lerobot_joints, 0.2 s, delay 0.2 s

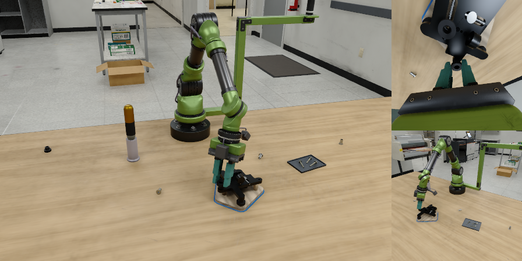R joints -3 29 2 104 -34 44 55, 463 -9 832, 20 -20 -96, 70 71 0, 25. Camera 1237 -277 1404, -87 21 -45, 24 97 0
{"j1.pos": -2.7, "j2.pos": 29.2, "j3.pos": 2.4, "j4.pos": 104.0, "j5.pos": -33.8, "j6.pos": 44.1, "j7.pos": 54.6, "grip.pos": 27}

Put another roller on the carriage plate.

{"j1.pos": -2.9, "j2.pos": 29.6, "j3.pos": 2.3, "j4.pos": 104.0, "j5.pos": -33.9, "j6.pos": 43.6, "j7.pos": 55.1, "grip.pos": 42}
